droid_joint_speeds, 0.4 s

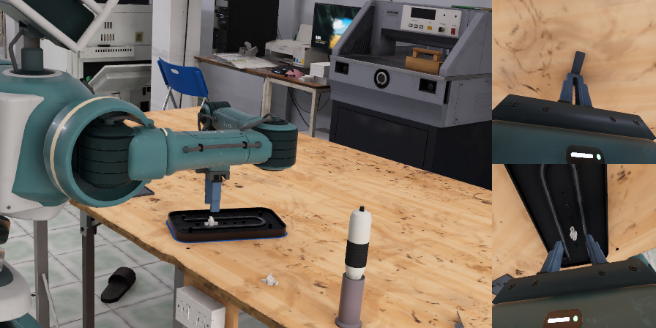R joints 89 16 -92 91 -91 88 -80, 451 -13 65, 0 0 -100, -42 -91 0, 44. L joints 63 73 -64 52 84 -85 -42, 417 653 15, 0 0 -100, 33 94 0, 7. Torso joints 277. Base. Camera -483 -1133 592, 65 71 -28, 75 -66 6

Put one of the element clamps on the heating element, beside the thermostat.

[0.03, 0.47, 0.02, 0.46, 0.01, 0.03, 0.27, 0.64, 0.14, 0.14, 0.09, 0.39, -0.05, -0.27, 0.36, 1.00, 0.000, 0.000, 0.000, 0.000]
